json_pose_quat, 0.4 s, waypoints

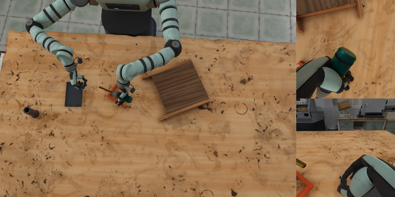R 625 -179 98, 16 66 -74, 92 -36 -13, 0, tips 15 32 90, 16 43 92, 6 37 59. L 730 12 150, 78 -48 -41, 29 -31 91, 0, tips 14 -45 99, 21 -40 102, 4 -31 98. Base. Camera 1034 174 1466, -25 -1 -97, -5 100 1
{"right": {"position": [0.625, -0.179, 0.098], "rotation": [0.251, -0.782, -0.506, -0.262], "gripper": 0.000, "thumb": [0.015, 0.032, 0.090], "index": [0.016, 0.043, 0.092], "middle": [0.006, 0.037, 0.059]}, "left": {"position": [0.730, 0.012, 0.150], "rotation": [0.460, 0.755, 0.366, 0.291], "gripper": 0.000, "thumb": [0.014, -0.045, 0.099], "index": [0.021, -0.040, 0.102], "middle": [0.004, -0.031, 0.098]}, "base": [0.000, 0.000, 0.000]}

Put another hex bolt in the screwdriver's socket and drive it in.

{"right": {"thumb": [0.015, 0.034, 0.090], "index": [0.016, 0.041, 0.091], "middle": [0.006, 0.037, 0.058]}, "left": {"position": [0.729, 0.011, 0.151], "rotation": [0.460, 0.755, 0.367, 0.290], "thumb": [0.019, -0.056, 0.093], "index": [0.017, -0.033, 0.099], "middle": [0.004, -0.029, 0.097]}}
